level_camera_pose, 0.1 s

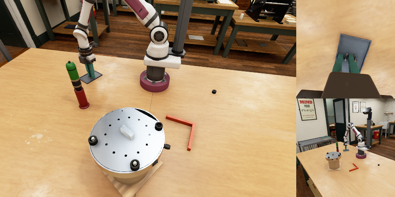R -304 533 738, 0 100 0, -88 0 47, 14. Camera 552, 3 69 72, 100 -5 0
R424633435500600500412500547014

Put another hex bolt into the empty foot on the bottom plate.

R424633435500600500412500547023
